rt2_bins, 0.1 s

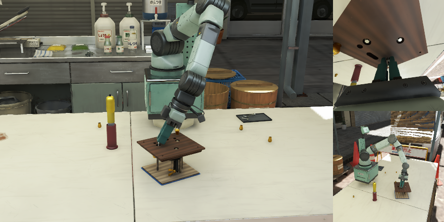R 491 -95 128, 0 -46 -89, 100 0 0, 11. Camera 1838 -210 707, -94 9 -33, 9 100 1

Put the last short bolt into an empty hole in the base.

0 129 128 128 128 128 128 255
